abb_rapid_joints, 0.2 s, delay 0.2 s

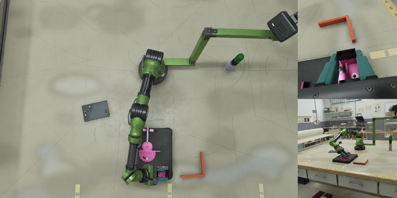R joints 14 65 5 51 19 97 35, 576 57 79, 2 80 -60, 100 -2 0, 38. Camera 417 -34 1364, -18 1 -98, 0 100 1
MoveAbsJ [13.7,65.4,5.0,50.7,18.8,97.1,35.0], vmax, fine, tool0;
g_MoveTo 38.3;

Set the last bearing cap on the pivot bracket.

MoveAbsJ [13.6,66.3,4.9,50.0,18.7,97.2,35.1], vmax, fine, tool0;
g_MoveTo 26.3;
